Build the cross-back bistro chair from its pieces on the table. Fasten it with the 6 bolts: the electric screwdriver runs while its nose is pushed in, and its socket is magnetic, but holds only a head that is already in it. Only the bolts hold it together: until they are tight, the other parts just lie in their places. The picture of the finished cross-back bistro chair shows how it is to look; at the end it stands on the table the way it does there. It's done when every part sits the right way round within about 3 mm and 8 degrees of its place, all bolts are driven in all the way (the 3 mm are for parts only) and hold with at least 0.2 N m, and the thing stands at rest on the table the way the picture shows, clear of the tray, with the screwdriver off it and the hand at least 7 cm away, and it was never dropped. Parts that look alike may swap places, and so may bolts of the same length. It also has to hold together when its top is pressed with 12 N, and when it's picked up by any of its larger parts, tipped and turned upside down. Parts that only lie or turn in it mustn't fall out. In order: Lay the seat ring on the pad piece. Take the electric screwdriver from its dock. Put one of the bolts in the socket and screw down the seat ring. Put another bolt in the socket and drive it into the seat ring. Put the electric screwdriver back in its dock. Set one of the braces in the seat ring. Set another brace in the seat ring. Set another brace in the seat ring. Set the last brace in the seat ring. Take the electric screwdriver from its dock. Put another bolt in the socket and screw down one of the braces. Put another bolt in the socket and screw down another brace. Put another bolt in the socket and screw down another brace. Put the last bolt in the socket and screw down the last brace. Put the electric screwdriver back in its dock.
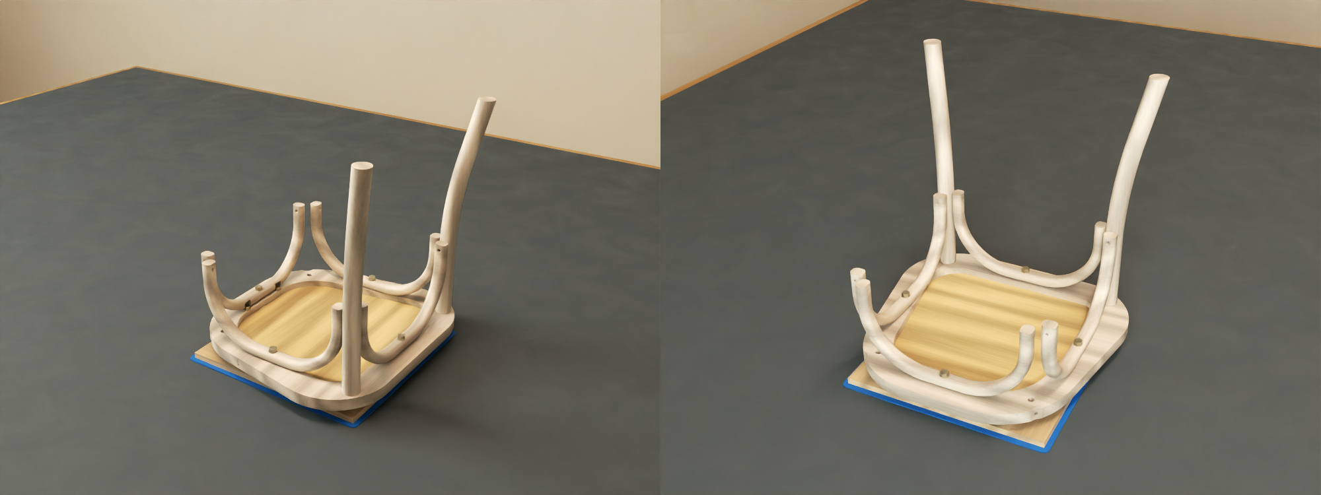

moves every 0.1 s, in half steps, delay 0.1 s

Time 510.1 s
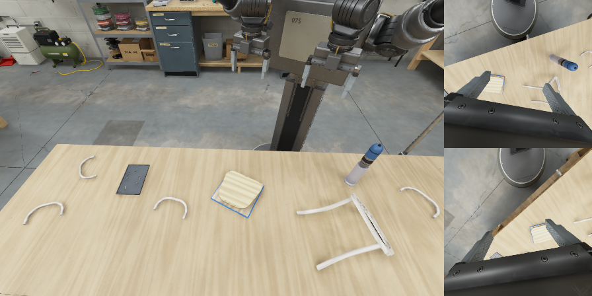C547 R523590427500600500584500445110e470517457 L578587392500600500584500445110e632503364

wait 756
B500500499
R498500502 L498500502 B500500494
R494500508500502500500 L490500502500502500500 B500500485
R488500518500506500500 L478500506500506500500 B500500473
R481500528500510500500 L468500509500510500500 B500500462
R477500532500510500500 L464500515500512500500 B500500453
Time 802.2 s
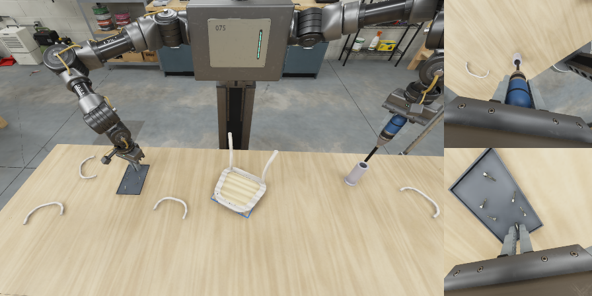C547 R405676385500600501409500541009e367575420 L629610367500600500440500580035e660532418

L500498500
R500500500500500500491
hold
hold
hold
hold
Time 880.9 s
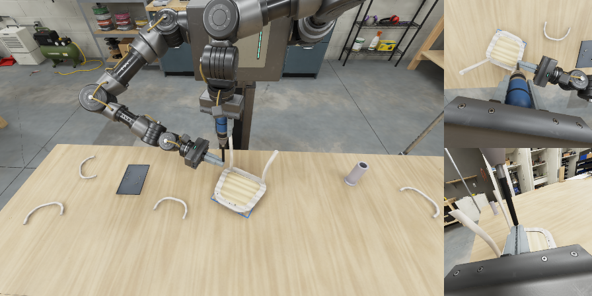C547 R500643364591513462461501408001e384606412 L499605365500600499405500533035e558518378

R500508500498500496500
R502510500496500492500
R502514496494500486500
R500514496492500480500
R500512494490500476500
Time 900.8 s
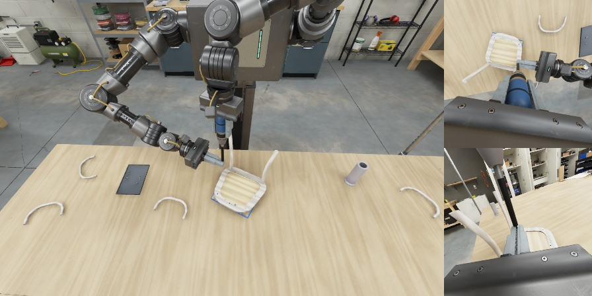C547 R500643365592513462461503408001e384606412 L499606365500600500418500558035e555511383

L502502498500482500500
R500496500500500498500 L504500498498464500500
R500494500 L504500500498460500500
L502502502500460500500
R500496502 L500502502500468498500
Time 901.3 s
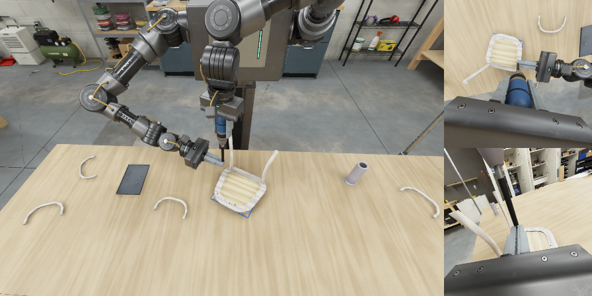C547 R500643365592513462461504408001e384606412 L499605365499600500410499543035e557512381

hold
L500502502500494500500
hold
hold
hold
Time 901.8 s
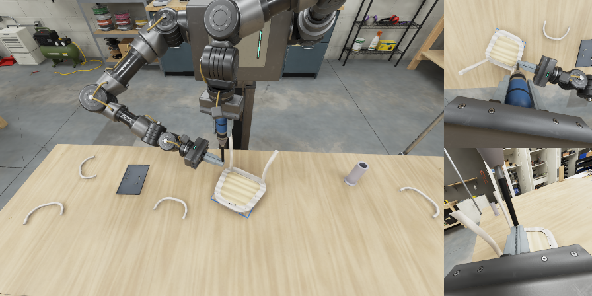C547 R500643365592513462461504408001e384606412 L499606365500600500406500533035e557513381

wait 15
R500498500
R500500500
R500504500498500496500
R500508498496500492500
R500512496494500488500
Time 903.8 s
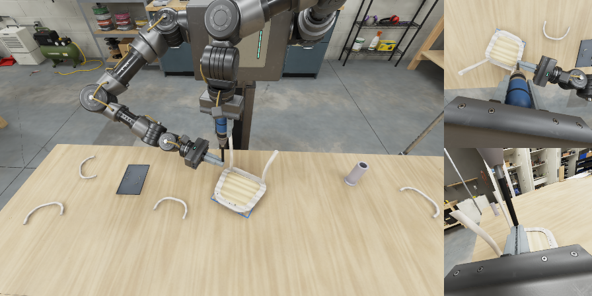C547 R500643365592511462461503408001e384607413 L499606365500600500406500533035e557513381

R500512494492500482500 L500498500
R500512494490500478500
R500510492490500476500
R500508494492500480500
R500506496494500486500
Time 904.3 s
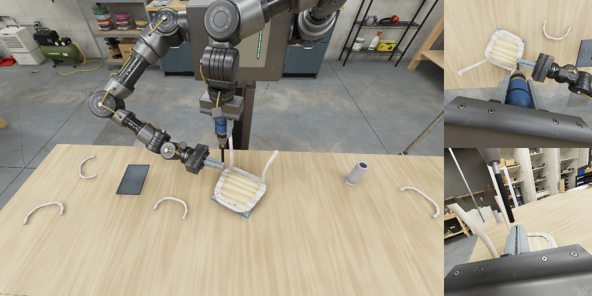C547 R500646363592493462462503407001e389616415 L499606365500600500406500533035e557513381

hold
hold
hold
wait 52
R502498502
R502492506500500498500
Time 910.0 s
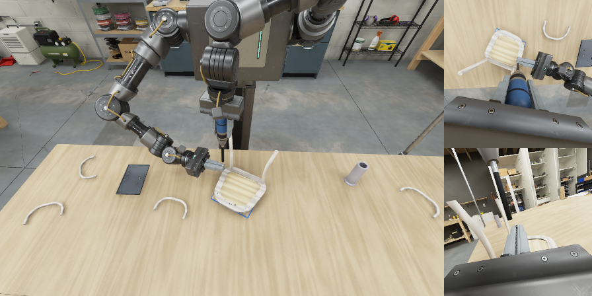C547 R500646362592488462462503407001e391618416 L499606365500600500406500533035e557513381

R502488510
R502488512
R502490510500500498500
R500488506
R500488502
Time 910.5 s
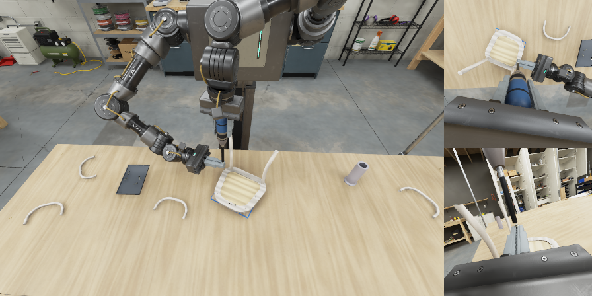C547 R500644365592487462462504407001e390617417 L499606365500600500406500533035e557513381

R502490500
R504496500
R504496500
R504498498502500504500
R504498500506500516500
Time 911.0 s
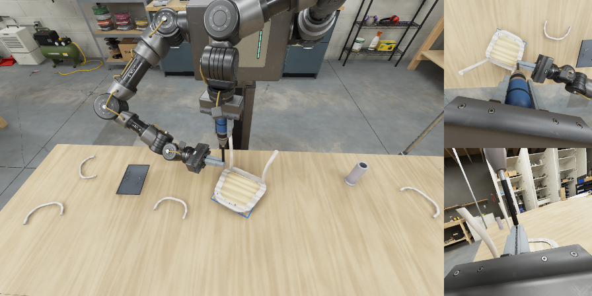C547 R501643365592488462462504408001e389617417 L499606365501600500406501533035e556513381

R502500502511500526500
R498498504513500532500
R496500504511500528500 L498500502502492504500
R496500502506500518500 L498500500500474504500
L498500500500454502500
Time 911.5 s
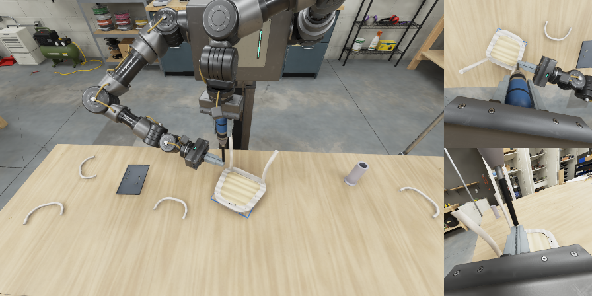C547 R500643365592511461461504408001e384607413 L499606365501600500404501526035e556514381

R500500500 L498498500500438502500e506510494
R500498502 L500498500500428502500
L500498500500424502500
L502498500500424502500
L502498500500424500500
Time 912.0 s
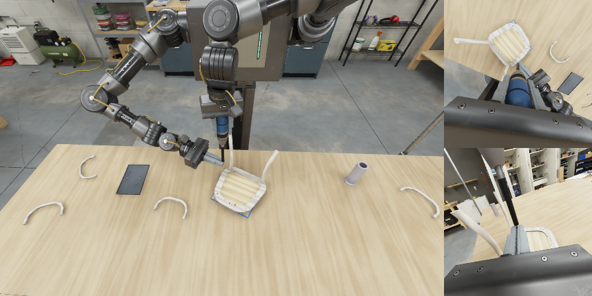C547 R500643365592512461461504408001e384607414 L499606365500600500405500468035e557517378

L500500500500426500500
R500500500 L500498500500428500500e504512492
L500500500500444502500
R500498500 L500498500500480502500
L500498500500514500500
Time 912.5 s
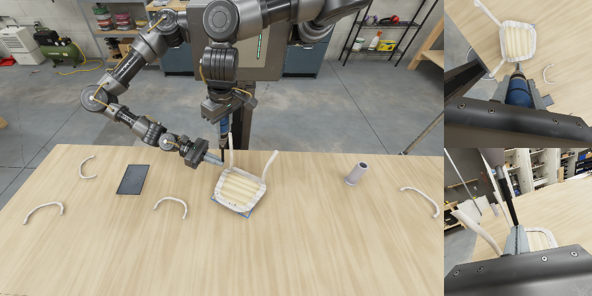C547 R500643365592511462461504408001e384607414 L499606365500600501431501428035e558520377

R502496502 L500498502498534500500
L500498502498538502500
L500498502500538502500
L498498500500532502500
L498500500500520500500
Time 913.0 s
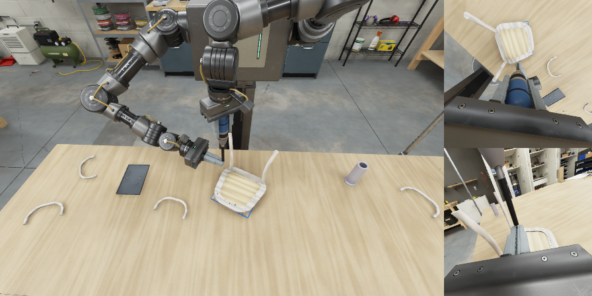C547 R500643365592512461461504408001e384607414 L499606365500600501413501451035e558518378

R500498500 L498500500
hold
hold
hold
hold
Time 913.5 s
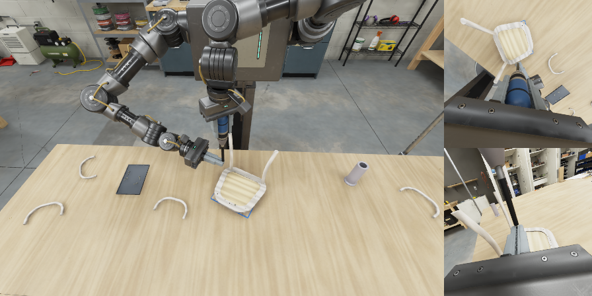C547 R500643365592512462461504408001e384607414 L499606365501600501411501454035e557518378

hold
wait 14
R500500500
R500502500500498498500
R502506500498500496500e506502496
R502508498498500494500
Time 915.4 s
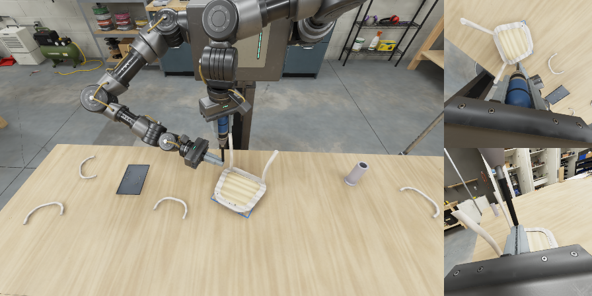C547 R500643365592511462462504408001e384607413 L499606365501600501411501453035e557518378

R504512496494500488500
R504512492492500480500
R504510492490500476500
R504508492490500478500
R504508496492500482500
